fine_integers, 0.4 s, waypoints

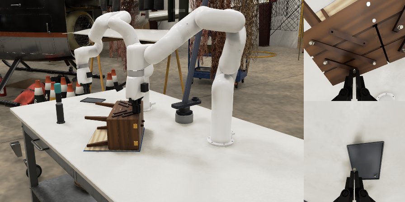R 250 -704 81, -3 22 -98, -90 -43 -7, 2. L 392 124 183, 1 -1 -100, -90 -43 0, 6. Camera 1191 1366 635, -56 -78 -27, -81 58 -2
24962,-70369,8069,-25073,15737,2096,173,39245,12350,18280,26535,-16741,150,595

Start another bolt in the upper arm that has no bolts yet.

24949,-70384,8003,-25152,15602,2108,0,39154,12473,18181,26567,-16740,15,11
